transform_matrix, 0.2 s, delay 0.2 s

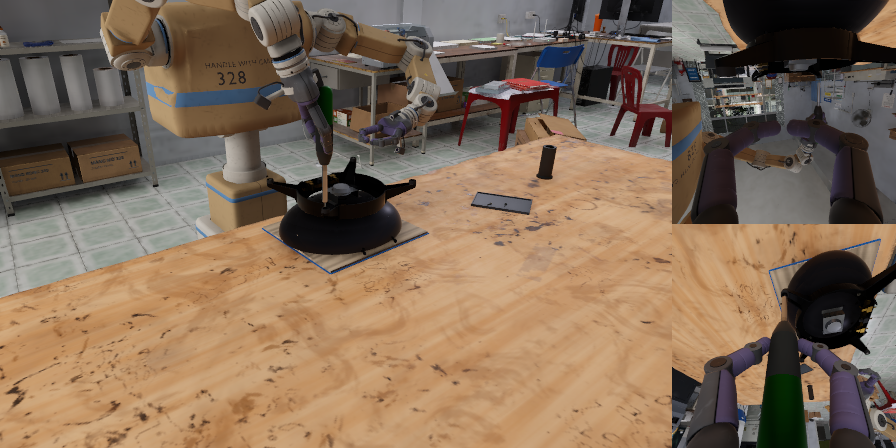R 524 -89 264, 9 34 -94, -97 26 0, 26, tips 0 -22 146, 0 21 146. L 360 165 181, 17 -97 -17, 99 17 0, 6, tips 0 11 130, 0 -11 131. Base. Camera 1283 -632 542, -72 54 -43, 60 80 0
right matrix: -0.244 -0.966 0.088 0.524 -0.904 0.260 0.340 -0.089 -0.351 0.003 -0.936 0.264; gripper: 0.026; thumb: 0.000 -0.022 0.146; index: 0.000 0.021 0.146
left matrix: -0.028 0.985 0.170 0.360 0.172 0.172 -0.970 0.165 -0.985 0.002 -0.174 0.181; gripper: 0.006; thumb: 0.000 0.011 0.130; index: 0.000 -0.011 0.131
base: 0.000 0.000 0.000

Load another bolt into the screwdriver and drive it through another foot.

right matrix: -0.244 -0.966 0.089 0.525 -0.904 0.260 0.341 -0.089 -0.352 0.003 -0.936 0.259; gripper: 0.012; thumb: 0.000 0.006 0.133; index: 0.000 -0.018 0.124
